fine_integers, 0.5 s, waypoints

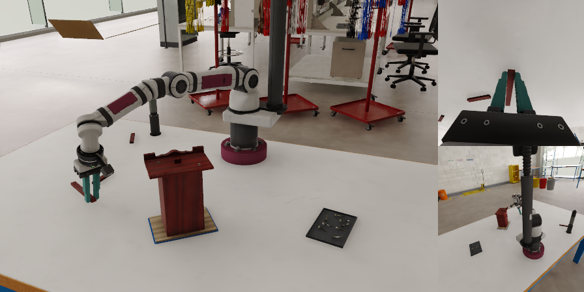R 502 -287 43, -10 -24 -97, 91 -42 1, 15. Camera 1274 463 649, -83 -37 -41, -40 92 -2
50161,-28665,4263,25120,16032,-3240,1531

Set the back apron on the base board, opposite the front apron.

43807,-18871,11351,25475,22888,111,0
